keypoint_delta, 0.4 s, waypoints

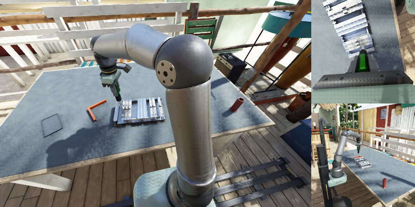R -200 401 444, 0 100 0, -12 0 -99, 27. Base. Camera 630, 0 74 67, 100 0 0

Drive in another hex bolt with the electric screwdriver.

R500505500497500473503501527
